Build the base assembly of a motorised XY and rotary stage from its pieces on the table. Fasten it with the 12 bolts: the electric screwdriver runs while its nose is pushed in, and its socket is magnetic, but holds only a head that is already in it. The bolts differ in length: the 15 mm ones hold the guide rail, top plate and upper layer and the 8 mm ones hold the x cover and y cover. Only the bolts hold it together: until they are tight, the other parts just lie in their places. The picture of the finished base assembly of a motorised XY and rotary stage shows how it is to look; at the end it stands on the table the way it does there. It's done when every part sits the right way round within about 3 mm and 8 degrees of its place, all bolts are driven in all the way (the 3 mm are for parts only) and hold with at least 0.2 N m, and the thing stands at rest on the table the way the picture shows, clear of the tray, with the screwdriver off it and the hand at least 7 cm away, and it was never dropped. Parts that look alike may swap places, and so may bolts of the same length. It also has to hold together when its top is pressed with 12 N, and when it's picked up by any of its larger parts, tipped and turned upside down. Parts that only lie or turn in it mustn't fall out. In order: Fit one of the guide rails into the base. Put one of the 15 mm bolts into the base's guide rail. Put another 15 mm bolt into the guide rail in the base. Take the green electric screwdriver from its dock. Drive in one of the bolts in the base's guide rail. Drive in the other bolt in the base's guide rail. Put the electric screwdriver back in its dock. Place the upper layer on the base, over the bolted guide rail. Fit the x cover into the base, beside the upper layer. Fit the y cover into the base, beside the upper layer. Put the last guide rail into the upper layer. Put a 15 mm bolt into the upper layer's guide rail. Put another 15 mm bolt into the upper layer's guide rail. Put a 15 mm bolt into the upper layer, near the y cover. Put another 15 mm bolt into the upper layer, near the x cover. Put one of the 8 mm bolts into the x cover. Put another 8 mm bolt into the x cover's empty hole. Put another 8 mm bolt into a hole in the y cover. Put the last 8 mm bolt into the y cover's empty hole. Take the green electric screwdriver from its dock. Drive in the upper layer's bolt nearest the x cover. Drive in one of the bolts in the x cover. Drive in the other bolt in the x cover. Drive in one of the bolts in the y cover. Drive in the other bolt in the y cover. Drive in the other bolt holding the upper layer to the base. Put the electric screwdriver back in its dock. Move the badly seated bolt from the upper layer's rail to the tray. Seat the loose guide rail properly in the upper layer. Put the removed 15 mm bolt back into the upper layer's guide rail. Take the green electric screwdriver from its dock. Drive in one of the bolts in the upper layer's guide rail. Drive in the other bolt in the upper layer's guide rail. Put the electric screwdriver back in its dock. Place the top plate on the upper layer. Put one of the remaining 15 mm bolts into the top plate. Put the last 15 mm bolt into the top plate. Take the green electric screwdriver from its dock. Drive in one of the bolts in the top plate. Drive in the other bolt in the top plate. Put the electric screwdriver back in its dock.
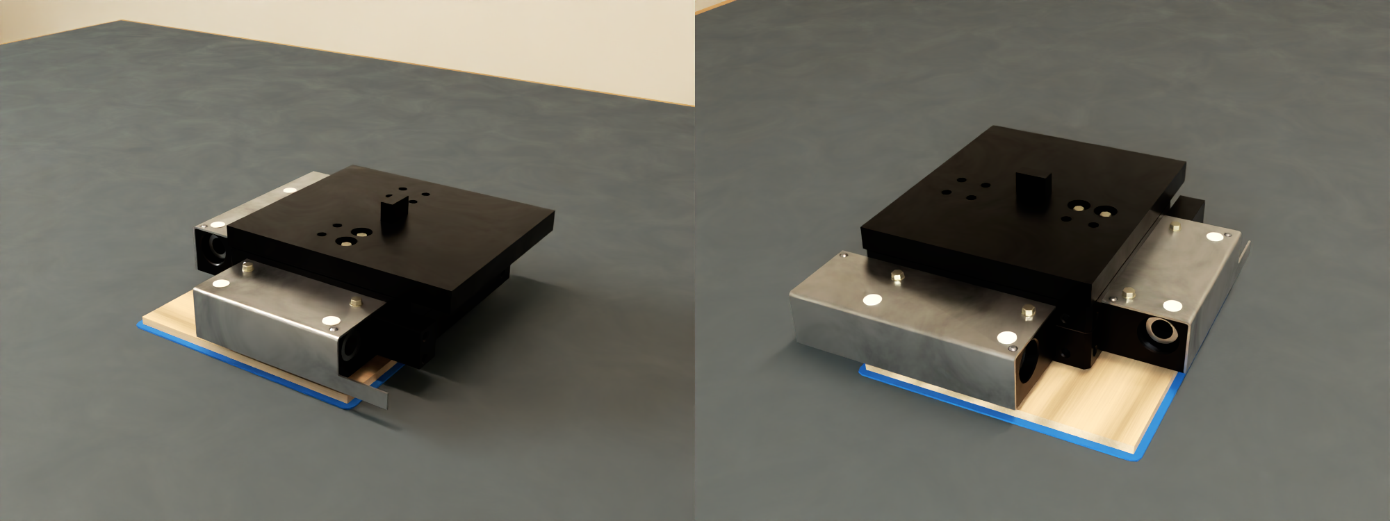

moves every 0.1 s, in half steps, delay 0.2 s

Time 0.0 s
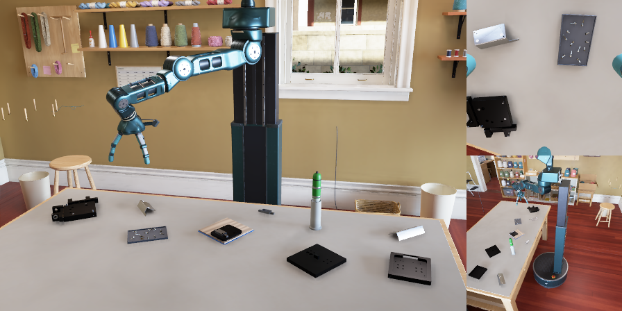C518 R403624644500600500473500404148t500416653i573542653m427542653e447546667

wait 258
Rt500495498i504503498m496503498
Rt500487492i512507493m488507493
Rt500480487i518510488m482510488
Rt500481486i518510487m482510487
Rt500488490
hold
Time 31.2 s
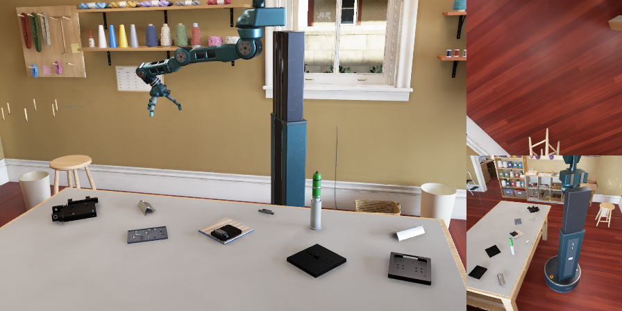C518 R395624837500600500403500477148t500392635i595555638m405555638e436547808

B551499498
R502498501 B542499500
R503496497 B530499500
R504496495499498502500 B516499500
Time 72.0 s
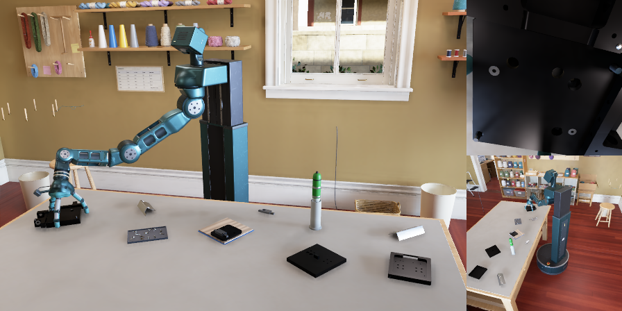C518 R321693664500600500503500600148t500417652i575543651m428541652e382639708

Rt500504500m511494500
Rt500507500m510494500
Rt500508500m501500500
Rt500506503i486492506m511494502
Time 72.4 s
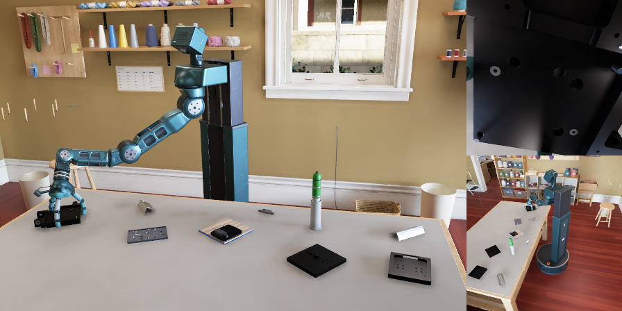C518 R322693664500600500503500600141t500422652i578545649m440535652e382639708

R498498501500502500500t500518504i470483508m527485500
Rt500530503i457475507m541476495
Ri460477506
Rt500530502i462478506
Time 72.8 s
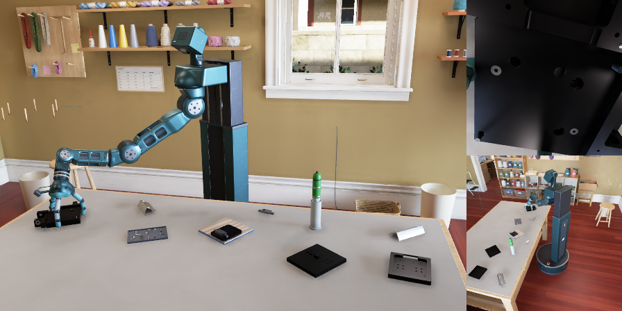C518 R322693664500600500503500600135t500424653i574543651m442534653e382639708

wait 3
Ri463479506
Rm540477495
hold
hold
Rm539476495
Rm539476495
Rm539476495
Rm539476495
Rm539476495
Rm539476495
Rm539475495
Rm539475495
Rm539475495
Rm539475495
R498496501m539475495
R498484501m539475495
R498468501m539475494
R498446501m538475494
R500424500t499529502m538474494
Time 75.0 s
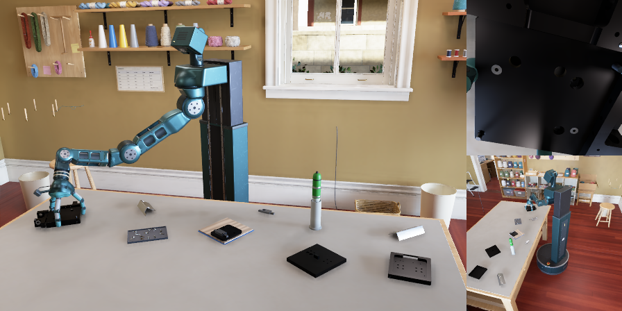C518 R322692664501600500503500600134t500425654i573542651m442533653e382639708

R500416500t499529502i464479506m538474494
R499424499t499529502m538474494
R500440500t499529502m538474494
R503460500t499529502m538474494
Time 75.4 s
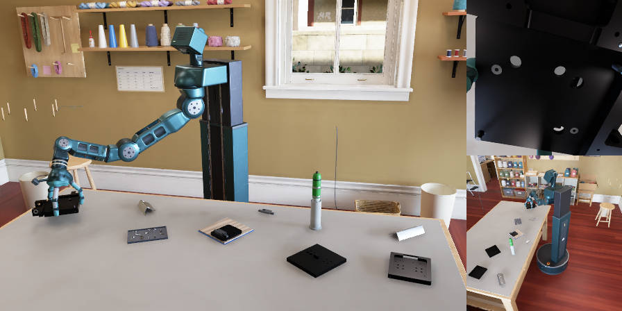C518 R322679664501600500504500600134t500425654i573542651m442533653e381637708

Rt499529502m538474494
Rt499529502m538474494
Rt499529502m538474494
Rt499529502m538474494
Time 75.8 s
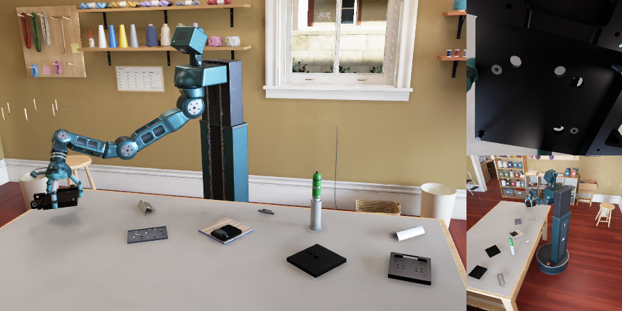C518 R322673664501600500504500600134t500425654i573542651m442533653e380634707

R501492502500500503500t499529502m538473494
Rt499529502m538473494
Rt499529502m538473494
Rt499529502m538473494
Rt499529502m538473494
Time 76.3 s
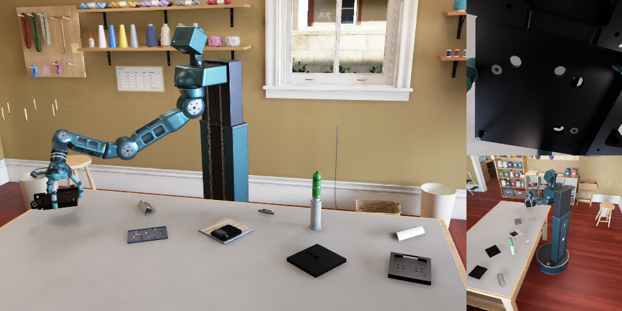C518 R322673664500600500504500600134t500425654i573542651m442533653e380634707

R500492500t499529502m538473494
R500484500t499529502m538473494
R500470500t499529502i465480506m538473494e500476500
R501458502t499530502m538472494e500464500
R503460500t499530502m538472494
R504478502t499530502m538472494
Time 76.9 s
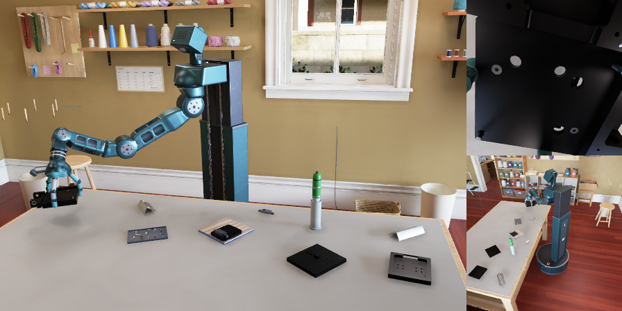C518 R321670664500600500504500600134t500425654i573542651m442533653e380633707

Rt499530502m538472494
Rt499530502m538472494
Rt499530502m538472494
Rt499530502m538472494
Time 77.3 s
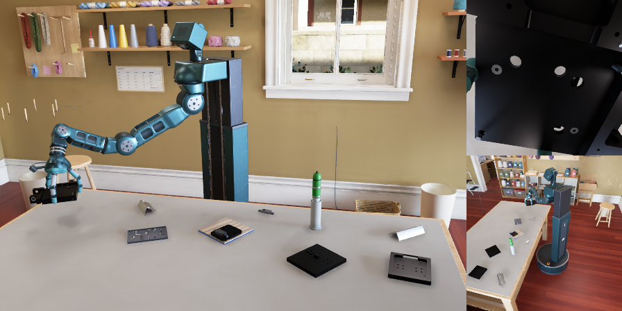C518 R322667664500600500504500600134t500425654i573542651m442533653e380629707

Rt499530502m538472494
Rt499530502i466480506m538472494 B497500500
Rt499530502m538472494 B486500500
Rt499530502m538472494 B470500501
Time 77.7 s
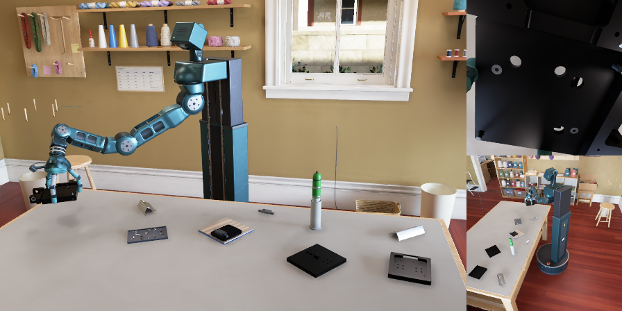C518 R322667664500600500504500600134t500425654i573542651m442533653e380629707

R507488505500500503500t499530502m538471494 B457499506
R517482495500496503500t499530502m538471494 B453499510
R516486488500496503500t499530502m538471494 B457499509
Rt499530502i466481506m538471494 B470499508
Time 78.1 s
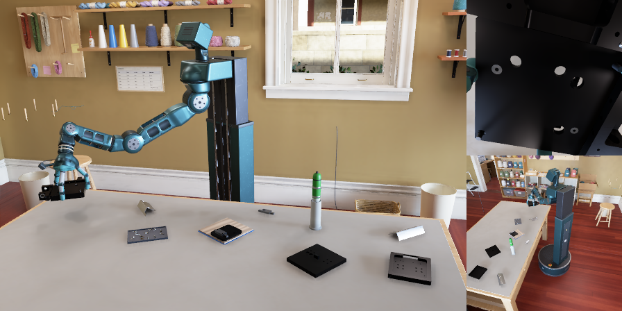C518 R329668675500600500505500600134t500425654i573542651m443533653e386629716

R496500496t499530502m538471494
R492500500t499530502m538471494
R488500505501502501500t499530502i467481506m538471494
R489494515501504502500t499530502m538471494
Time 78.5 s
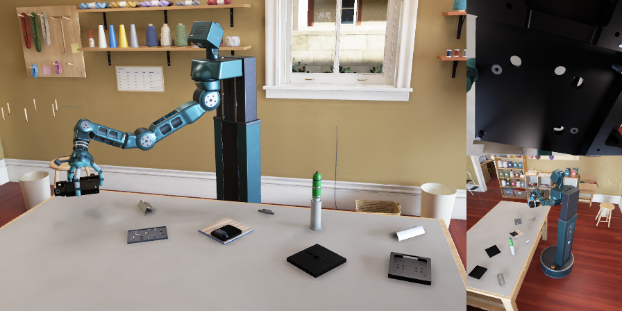C518 R340667678500600500502500600134t500425654i573542651m443533653e397629722

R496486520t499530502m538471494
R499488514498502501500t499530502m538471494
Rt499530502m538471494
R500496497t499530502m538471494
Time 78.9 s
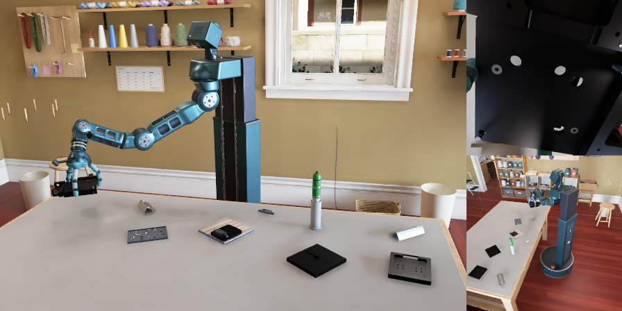C518 R337667681500600500504500600134t500425654i573542651m443533653e396629723

R502494496t499530502m538471494
R503490497t499530502m538471494
R503490503t499530502m538470494 B500500500
Rt499530502i468481507m538470494
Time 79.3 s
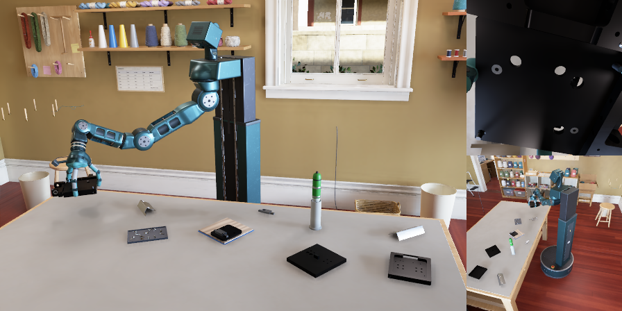C518 R337668680500600500504500600134t500425654i573542651m443533653e396629723

Rt499530502m538470494
Rt499530502m538470494
Rt499530502m538470494
Rt499530502m538470494
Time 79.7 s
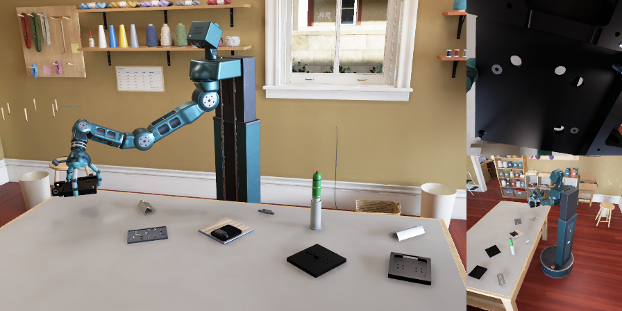C518 R337667681500600500504500600134t500425654i573542651m443533653e396629723

Rt499530502m538470494
Rt499530502m538470494
Rt499530502m538470494
Rt499530502i468482507m538470494
Rt499530502m538470494
Rt499530502m538470494
Rt499530502m539470494
Rt499530501m539470493
Rt499530502m538470494
Rt499530502m538470494
Rt499530501i469482506m539470493
Rt499530501m539470493
Rt499530501m539470493
Rt499530502m539469493
Rt499530502m539469493
Rt499530502m539469493
Rt499530502m538469493
Rt499530502m538469493
Rt499530502m539469493
Rt499530502m539469493
Rt499530502m539469493
Rt499530502m538469493
Rt499530502i470482507m538469493
Rt499530502m539469493
Rt499530502m539469493
Rt499530502m539469493
Rt499530502m538469493
Rt499530502m538469493
Rt499530502m539469493
Rt499530502m539469493
Rt499531502m539469493
Rt499531502m538469493
Rt499531502m538469493
Rt499531502m539469493
Rt499531502m539469493
R503490500t499531502m539469493
R503480500t499531502i470483507m538469493e500486500
R501464501t499531502m538469493e500470500
R501446501t499531502m539469493e500452500
R501438501t499531502m539469493e500444500
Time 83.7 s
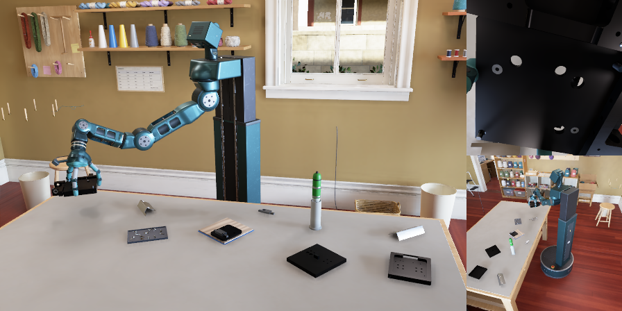C518 R337667681501600500504500600133t500426654i574543651m443533653e396628723

R501430501t499531502m539469493e500436500
R503432500t499531502m539469493e500434500
R503436500t499531502m538469493e503438500
R503448500t498531502m538469493e504446502
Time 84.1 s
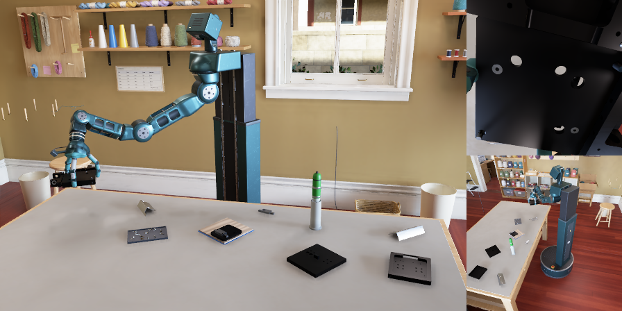C518 R337656681501600500504500600133t500426654i574543651m443533653e395618723

R501464501t498531502m539469493e504462502
Rt498531502m539469493
Rt498531502i471483507m539469493
Rt498531502m539469493
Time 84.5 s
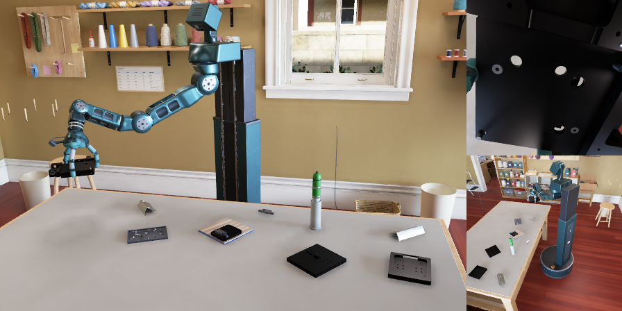C518 R337646681500600500504500600133t500426654i574543651m443533653e395608723

Rt498531502m538469493
Rt498531502m538469493
Rt498531502m539469493
Rt498531502m539468493
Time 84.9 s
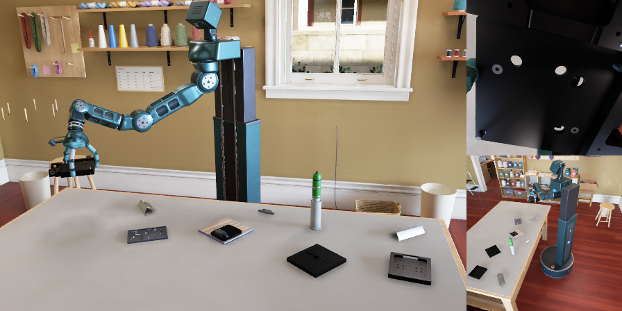C518 R337646681500600500504500600134t500426654i574543651m443533653e396608723

Rt498531502m539469493
Rt498531502m538469493
Rt498531502m538469493
Rt498531502m538469493
Rt498531502m538469493
Rt498531502m538469493
R506494498500496503500t498531502m538469493
R513494494500488503500t498531502m538468493
R525498486500478500500t498531502m539468493
R531498481500468500500t498531502m538469493
R537500478501464501500t498531502m538469493
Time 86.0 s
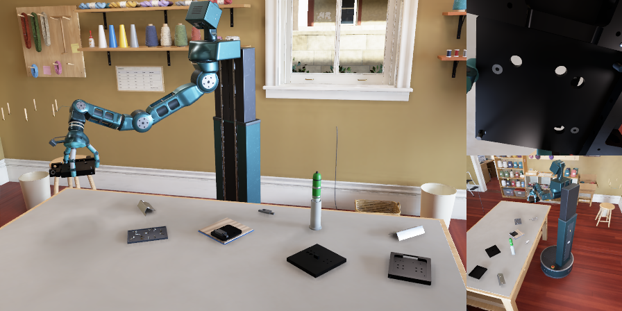C518 R338646680500600500501500600133t500426654i574543651m443533653e396608723

R538500477500462503500t498531502m538469493
R541502477500460500500t498531502m539468493
R538500477500460500500t498531502m539468493
R538500477499460501500t498531502m538468493
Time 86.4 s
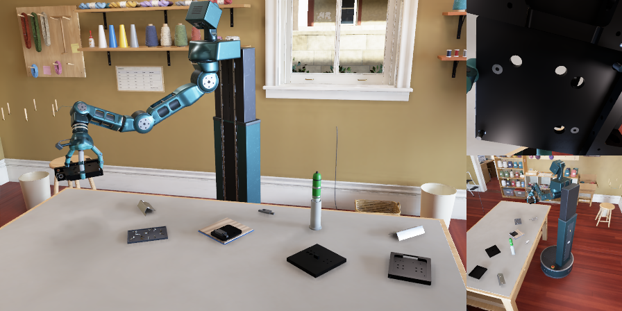C518 R345648676500600500477500597133t500426654i574543651m443533653e398609721

R540500475499460501500t498531502m538469494
R540502475499462501500t498531502m538469493
R537500470497462503500t498531502m538468493
R533502462497462505500t498531502i471483507m539468493
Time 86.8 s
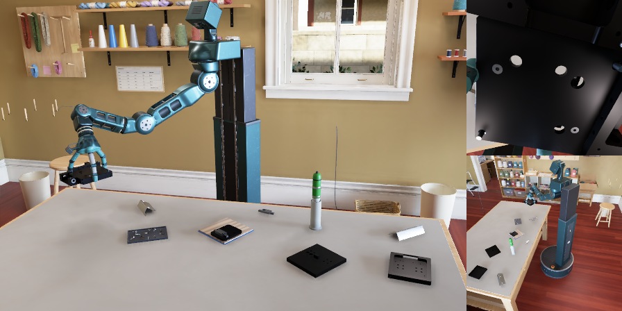C518 R353650671500600500450500586133t500426654i574543651m443533653e399609717

R530500452492462509500t498531502m539468493
R527502446491464511500t498531502m538468493
R529504445489464512500t498531502m538469493
R529504445489464512500t498531501m538469493
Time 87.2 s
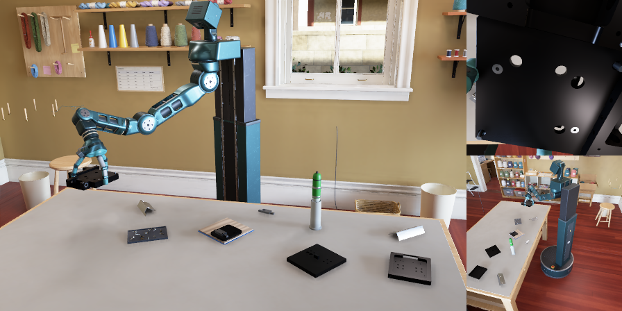C518 R359651663497600497428500569133t500426654i574543651m443533653e402608712

R530504447491462514500t498531502m538469493
R530504449493462514500t498531502m538469493
R531504451493464514500t498531502m538469493
R531504454493464514500t498531502m538469493
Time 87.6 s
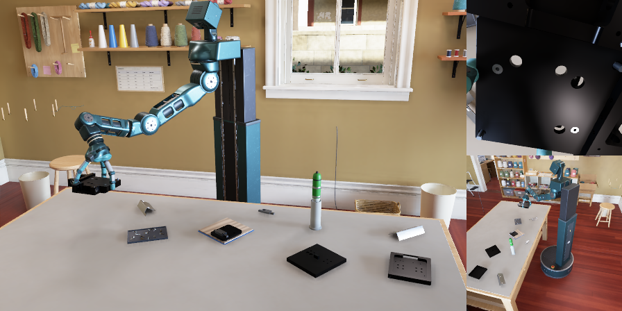C518 R365654651491599489412497548133t500426654i574543651m443533653e406607706

R531504457495464515500t498531502m538469493
R531504459496462514500t498531502m538469493
R531504462496462514500t498530502m538469493
R532504464496462514500t498530502m538469493
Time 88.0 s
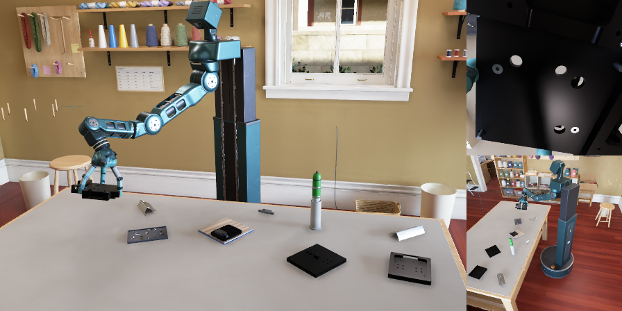C518 R371656641486598483403490524133t500426654i574543651m443533653e410606700

R532504467498464515500t498531502i472483507m538468493
R533502468499464514500t498531502m538469493
R533502471498464513500t498531502m538468493
R534502472499462511500t498530502m538468493
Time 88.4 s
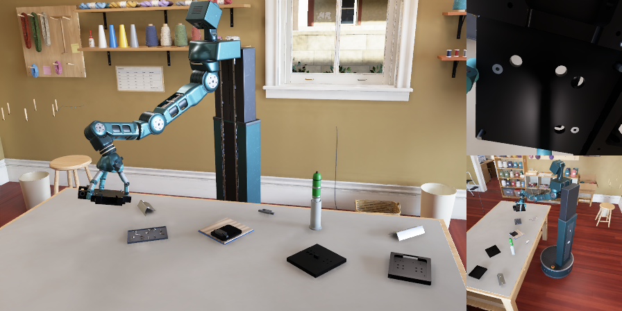C518 R377659633481596478402480497133t500426654i574543651m443533653e414604695

R534504475501462513500t498530502m538468493
R534502475501462513500t498531502m538468493
R534502478501462510500t498531502m538468493
R535502479501462510500t498531502m538468493
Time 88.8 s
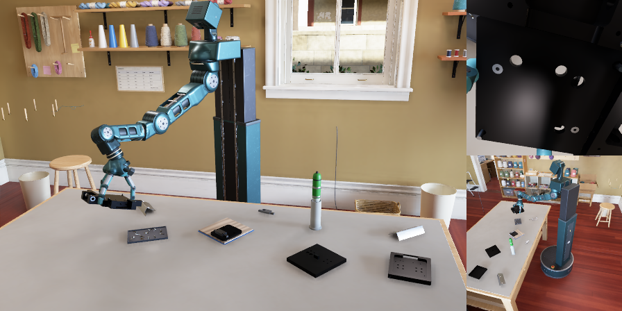C518 R383661627480594473409472471133t500426654i574543651m443533653e419602690

R535502479502464511500t498530502m538468493
R537502481504462510500t498530502m538468493
R537500481502462509500t498531502m538468493
R538500482502462509500t498531502m538468493
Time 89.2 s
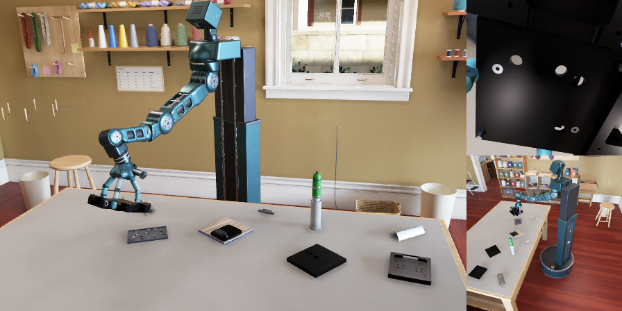C518 R390663622480593469422466447133t500426654i574543651m443533653e424602687

R541502485502462509500t498531502m538468493
R541500485502462509500t498531502m538468493
R540500488504464507500t498531502m538468493
R542500487505462509500t498530502m538469493
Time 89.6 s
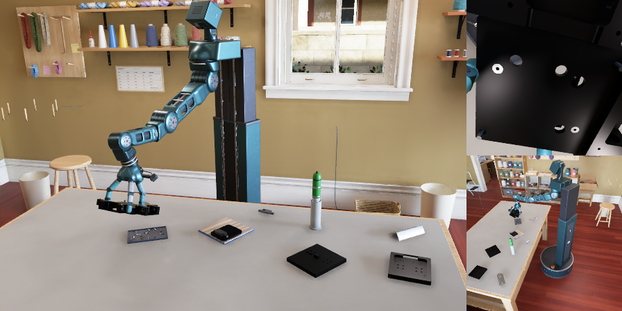C518 R398664618483593467442463427133t500426654i574543651m443533653e429600683

R540500488505462509500t498531502m538468493
R540500488502462509500t498531502m538468493
R542500490502462509500t498531502m538468493
R542500493504462507500t498530502m538468493
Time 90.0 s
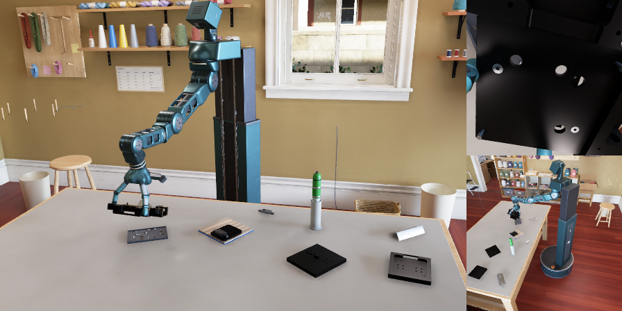C518 R407666615486593466467463413133t500426654i574543651m443533653e435600680

R542498493504464507500t498530502m538468493
R543500494507464507500t498530502m538469493
R546500494507462507500t498530502m538469493
R546498494507462507500t498530502m538468493
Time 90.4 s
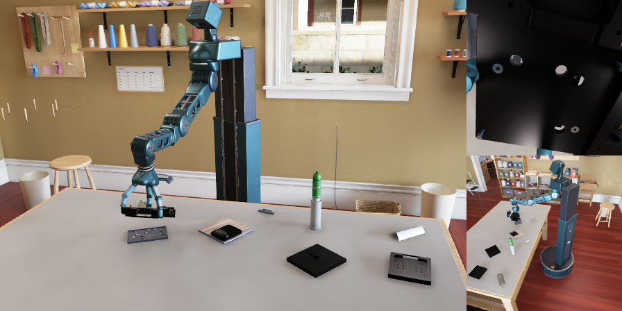C518 R415667613489593465494465407133t500426654i574543651m443533653e441604679

R546500497505462506500t498530502m538468493
R544498498507462507500t498530502m538468493
R544498501508462506500t498530502m538469493
R548498503508462506500t498530502m538469493
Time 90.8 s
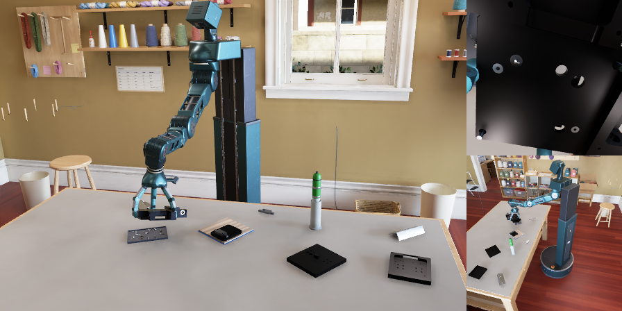C518 R424668612493594468522470407133t500426654i574543651m443533653e448605678

R549500504510464505500t499530502i471483507m538468493
R551498506511464506500t499530502m538468493
R550498509511462506500t499530502m538469493
R552498510510462505500t499530502m538469493
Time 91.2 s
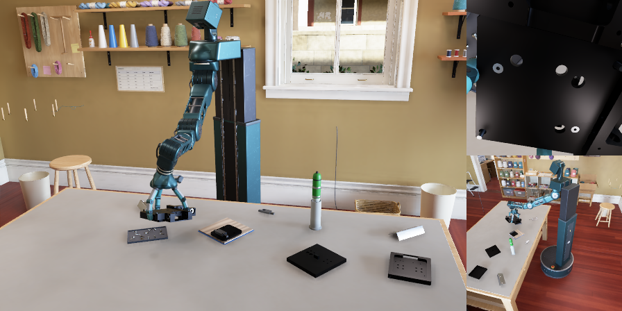C518 R434670612496596472548477415133t500426654i574543651m444533653e455608678

R552500513511464504500t499530502m538469493
R553500515512464505500t499530502m538468493
R556500518514462504500t499530502m538469493
R557498519514462504500t499530502m538469493
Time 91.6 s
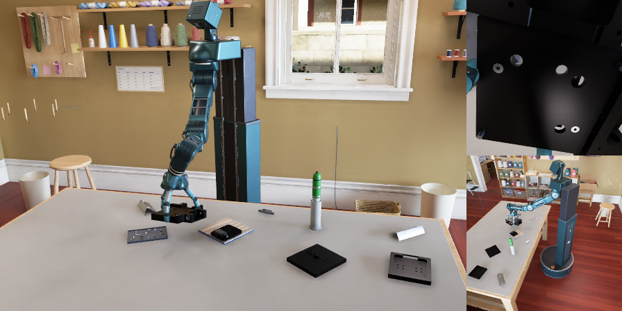C518 R444671614498598479570486429133t500426654i574543651m444533653e462612679

R555500520515464502500t499530502i471482507m538469493
R558500523514464501500t499530502i471482507m538469493
R558500526514464501500t499530502i471482507m538469493
R557500525514464501500t499530502i471482507m538469493
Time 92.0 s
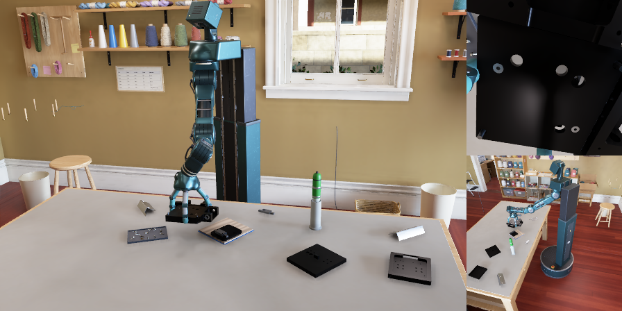C518 R456672617499599489586495450133t500426654i574543651m444533653e469615681

R556500518513462499500t499530502i471482507m538469493
R552502510510462499500t499530502i471482507m538469493
R548502500504462499500t499530502i471482507m538469493
R544502493500460500500t499530502i471482507m538469493
